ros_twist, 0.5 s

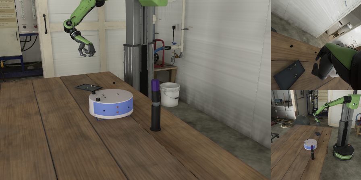R 75 -668 198, 19 -16 -97, 83 55 7, 4, tips 18 33 106, 18 61 108, 6 43 74, -10 40 66. Base. Camera 1422 -1626 508, -66 68 -31, 72 70 -1

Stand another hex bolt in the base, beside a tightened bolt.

twist: {linear: {x: -0.001, y: 0.000, z: -0.040}, angular: {x: 0.00, y: 0.00, z: 0.00}}
gripper: {position: 0.004}
thumb: {thumb_x: 0.000, thumb_y: 0.000, thumb_z: 0.000}
index: {index_x: 0.000, index_y: 0.000, index_z: 0.000}
middle: {middle_x: 0.000, middle_y: 0.000, middle_z: 0.000}
ring: {ring_x: 0.000, ring_y: 0.000, ring_z: 0.000}
cmd_vel: {linear: {x: 0.000, y: 0.000}, angular: {z: 0.000}}
